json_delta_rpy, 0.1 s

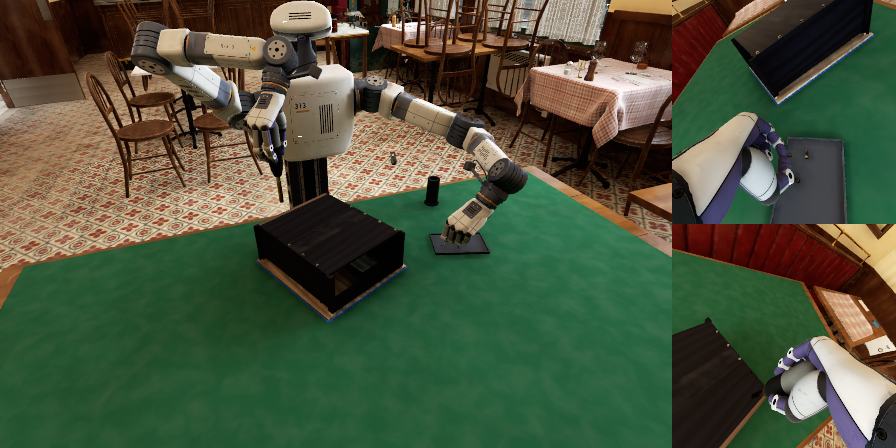R 487 -186 1072, 1 6 -100, 70 -71 -4, 25, tips 16 23 124, 24 62 126, 6 65 125, -11 44 56, -22 41 51. L 610 250 793, -20 -4 -98, -26 96 2, 0, tips 18 -38 105, 19 -51 106, 7 -45 65, -10 -43 57, -22 -42 52. Base. Camera 1362 -283 1441, -81 22 -55, 29 96 -4

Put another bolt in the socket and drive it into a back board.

{"right": {"position": {"x": 7.5, "y": 20.1, "z": -1.8}, "rotation": {"roll": 1.6, "pitch": -0.9, "yaw": 1.5}, "grip": 0.11}, "left": {"position": {"x": -0.2, "y": 0.7, "z": 3.1}, "rotation": {"roll": -0.2, "pitch": 0.9, "yaw": 3.9}}}
